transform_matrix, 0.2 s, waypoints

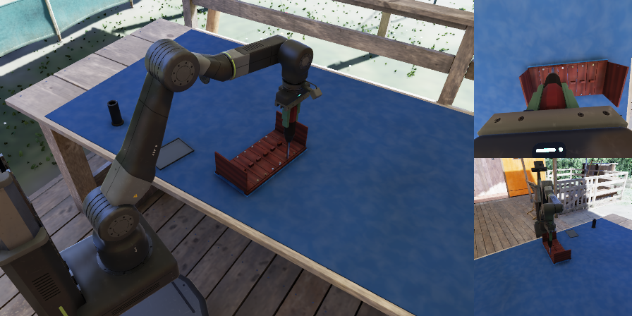R 662 -54 182, 0 0 -100, -99 -13 0, 34. Base. Camera -75 -755 958, 44 59 -68, 79 -61 -2
matrix: 0.129 -0.992 -0.002 0.662 -0.992 -0.129 -0.001 -0.054 0.001 0.002 -1.000 0.182; gripper: 0.034
base: 0.000 0.000 0.000

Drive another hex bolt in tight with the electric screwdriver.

matrix: 0.129 -0.992 0.005 0.662 -0.992 -0.129 -0.002 -0.054 0.002 -0.004 -1.000 0.178; gripper: 0.000
